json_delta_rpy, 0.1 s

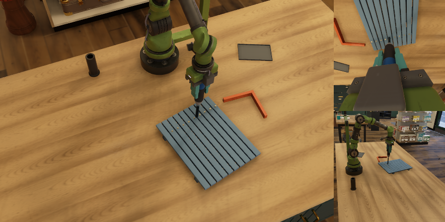R 364 6 204, 1 0 -100, 18 -98 1, 32. Camera 1026 -385 1171, -53 22 -82, 38 92 -1

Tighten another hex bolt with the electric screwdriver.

{"arm": {"position": {"x": -0.7, "y": -0.3, "z": -1.0}, "grip": 0.00}}
